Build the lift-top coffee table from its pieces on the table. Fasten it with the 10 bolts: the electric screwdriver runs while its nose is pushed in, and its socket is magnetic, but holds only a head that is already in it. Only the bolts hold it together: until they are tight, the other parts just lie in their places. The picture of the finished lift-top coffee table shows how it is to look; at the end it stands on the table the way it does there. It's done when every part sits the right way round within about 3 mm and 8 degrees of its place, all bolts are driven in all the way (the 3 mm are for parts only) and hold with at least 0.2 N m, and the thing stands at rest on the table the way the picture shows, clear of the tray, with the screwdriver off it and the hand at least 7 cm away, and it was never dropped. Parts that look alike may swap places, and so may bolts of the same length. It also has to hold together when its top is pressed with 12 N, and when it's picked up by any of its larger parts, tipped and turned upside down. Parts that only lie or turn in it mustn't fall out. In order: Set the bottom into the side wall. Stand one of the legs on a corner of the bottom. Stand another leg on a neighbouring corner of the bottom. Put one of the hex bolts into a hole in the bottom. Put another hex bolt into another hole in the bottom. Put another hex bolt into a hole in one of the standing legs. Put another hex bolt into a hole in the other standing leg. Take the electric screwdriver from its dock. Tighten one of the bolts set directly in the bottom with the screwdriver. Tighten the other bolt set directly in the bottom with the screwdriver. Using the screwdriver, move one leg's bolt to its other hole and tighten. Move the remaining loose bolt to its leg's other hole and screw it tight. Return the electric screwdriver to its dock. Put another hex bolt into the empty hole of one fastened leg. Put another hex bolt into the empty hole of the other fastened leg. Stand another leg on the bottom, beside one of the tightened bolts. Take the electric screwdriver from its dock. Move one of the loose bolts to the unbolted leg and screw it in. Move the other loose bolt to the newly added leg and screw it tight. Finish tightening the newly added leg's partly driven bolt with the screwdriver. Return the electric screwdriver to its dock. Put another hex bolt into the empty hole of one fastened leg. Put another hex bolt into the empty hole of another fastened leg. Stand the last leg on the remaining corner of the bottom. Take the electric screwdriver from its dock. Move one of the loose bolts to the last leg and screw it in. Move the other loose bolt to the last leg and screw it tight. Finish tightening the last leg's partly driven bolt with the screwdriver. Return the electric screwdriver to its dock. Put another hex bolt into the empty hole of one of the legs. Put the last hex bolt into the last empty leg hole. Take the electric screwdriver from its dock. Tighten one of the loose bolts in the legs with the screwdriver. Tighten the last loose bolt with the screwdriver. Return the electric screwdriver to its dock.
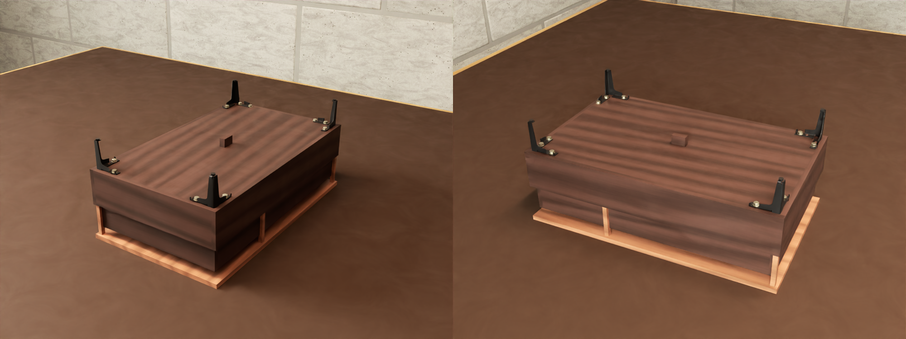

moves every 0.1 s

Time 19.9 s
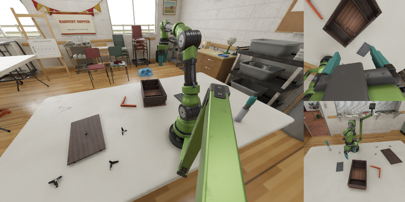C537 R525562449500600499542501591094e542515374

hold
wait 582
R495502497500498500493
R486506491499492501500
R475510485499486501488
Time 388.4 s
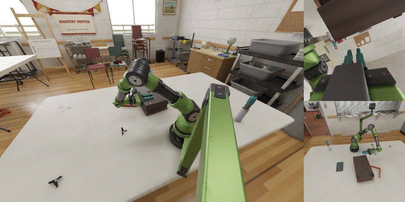C537 R506602397590512541462480590015e492536338

R523489518508526519500
R523492518509528518500
R523495518510528517503
R523498517511528516500
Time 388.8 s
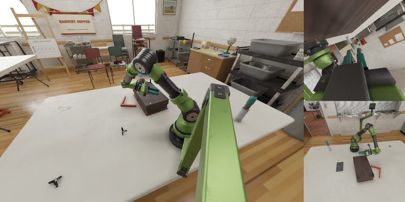C537 R517598405593538502514462591018e497530351

R522500516512528515500
R521501515513529514500
R520501515513529513500
R520502515513529512500
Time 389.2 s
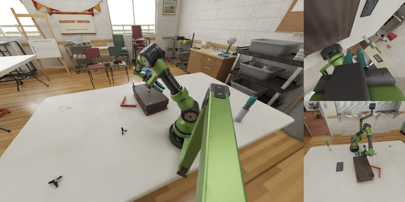C537 R526598412577558473558453567018e503527362

R520504515514529510505
R520506514514530509500
R520507514513530508500
R519508515513530508500
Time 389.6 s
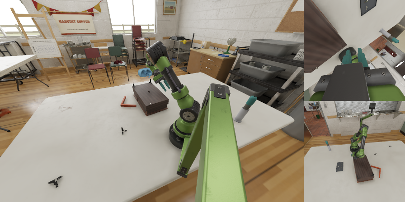C537 R535601418552574457585454523023e509527371

R519509516514531507500
R520511515513531506500
R521513515513531505500e508505518
R520514516513531504500
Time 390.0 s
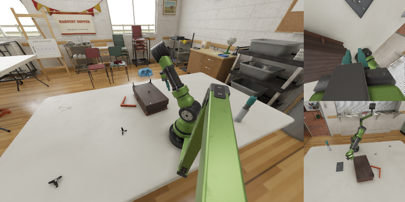C537 R543605424527585454589460479023e514528379

R520514516512532504504
R521515516512532504500
R521516517512532503500
R522517516511532503497
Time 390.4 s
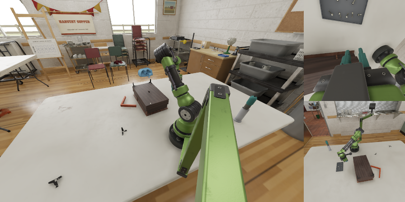C537 R552612431502593463569472433027e518531387

R522518514511532503500e507510517
R522521515511532502500
R522523516510532502500
R522524514509531502500
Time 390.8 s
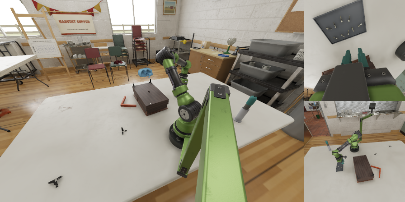C537 R562622438483597484524488404024e521536395

R519525510508525502500
R511525506505514501500
R504522503502505500500
R501513501
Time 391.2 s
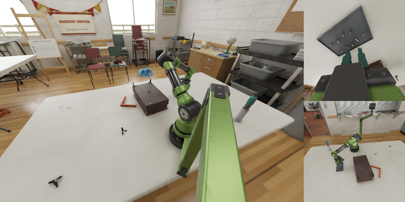C537 R566632440479598493506494400024e523542401

R500504500
hold
R500500500500500500500
R500500500
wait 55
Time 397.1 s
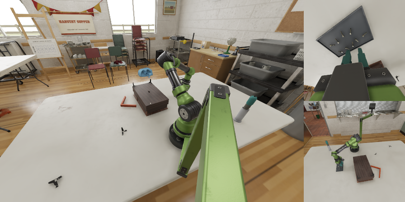C537 R566632440479598493506494400024e523542402

R500501500501501499491
R499505500503503497500
R498508501504504496486
R498510501505504495500
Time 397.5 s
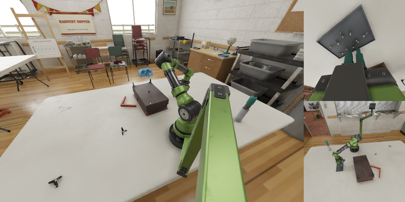C537 R566634440483598497502498400014e520543401

R499510501504504496500
R500510500
R500508500501501499500
hold
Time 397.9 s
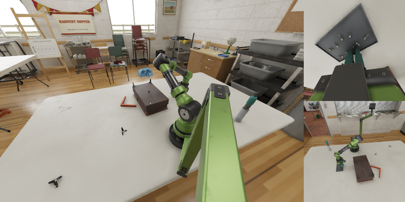C537 R566639441487599502498502400010e517545401

R500501500
hold
hold
Re507492498
hold
